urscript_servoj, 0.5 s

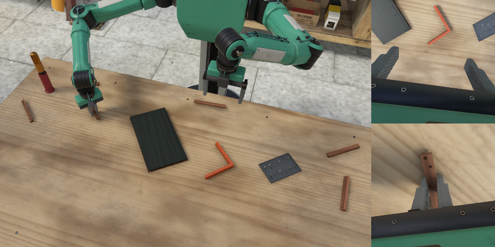R joints 70 59 -81 88 -100 81 -22, 612 -421 12, 0 0 -100, 78 -63 0, 13. L joints 99 27 -70 73 91 -114 47, 676 179 370, 0 -1 -100, 1 100 -1, 110. Torso joints 561. Base. Camera 1424 278 1122, -61 -19 -77, -30 95 0
servoj([1.2142, 1.0274, -1.4177, 1.5396, -1.7508, 1.4131, -0.3768]) # right
rq_move(224) # right
servoj([1.7268, 0.4725, -1.2259, 1.2713, 1.5934, -1.9970, 0.8172]) # left
rq_move(0) # left
set_torso([0.561])
set_base([0.000, 0.000, 0.0000])

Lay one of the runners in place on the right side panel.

servoj([1.2587, 1.0630, -1.3387, 1.5879, -1.6048, 1.4475, -0.3800]) # right
rq_move(255) # right
servoj([1.6393, 0.5534, -1.2033, 1.4160, 1.8188, -1.7054, 0.6841]) # left
rq_move(83) # left
